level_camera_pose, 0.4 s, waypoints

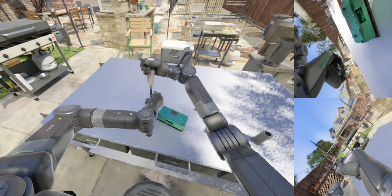R -41 235 433, -88 -13 -46, -46 -4 89, 0, tips 37 65 102, 19 34 74, 5 33 73, -9 28 70, -21 27 69. L 15 441 441, -37 31 88, -93 -4 -38, 0, tips 18 -41 106, 19 -53 108, 7 -43 68, -10 -41 61, -21 -40 55. Base. Head 14 41. Camera 599, -1 71 71, 100 1 0
R490559358412487454454496589000t500500500i500500500m500500500r500500500l500500500 L504610360463531588407496462000t500500500i500500500m500500500r500500500l500500500 B500500500 E500500

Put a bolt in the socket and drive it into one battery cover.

R490559358412488454454496589000t497508495i501511480m499509481r499514478l499511477 L504610360463531588407495463000t501497498i500503498m500499497r500499498l500499498 E499500
